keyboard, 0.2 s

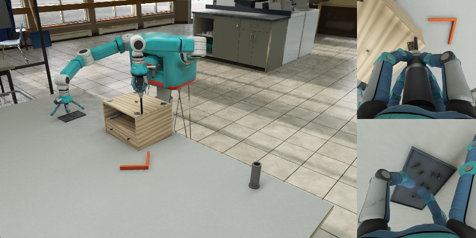R -691 783 1744, 0 100 0, -48 0 88, 8, tips 0 -11 111, 93 0 111, 0 11 111, -96 0 109. L -182 498 1391, 1 100 -2, 72 -2 -69, 22, tips 0 16 122, 17 0 122, 0 -20 122, -19 0 122. Base. Camera 1588, 0 43 90, 100 0 0

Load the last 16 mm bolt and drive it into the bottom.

L> x15
